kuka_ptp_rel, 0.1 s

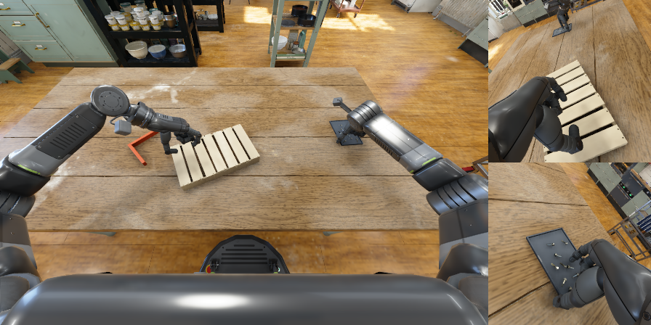R joints 55 51 -56 79 29 -75 82, 585 -445 776, 6 2 -100, 60 -80 2, 48, tips 15 4 126, 15 90 127, 6 45 64, -10 42 58, -21 41 52. L joints 56 57 -49 106 100 -72 -22, 423 192 889, -20 -12 -97, -43 90 -2, 29, tips 17 -16 107, 16 -78 108, 6 -44 74, -10 -40 66, -21 -39 60. Torso joints 248. Base. Head 0 53. Camera 105 0 1322, 53 0 -85, 0 -100 0

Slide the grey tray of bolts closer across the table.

R: PTP_REL {A1 0.01, A2 -0.03, A3 -0.01, A4 -0.06, A5 0.00, A6 0.02, A7 -0.02}
R: GRIP(45.5)
R: SET_thumb({thumb_x 0.1, thumb_y 1.3, thumb_z -1.0})
R: SET_index({index_x 0.2, index_y -1.0, index_z -0.1})
L: GRIP(29.2)
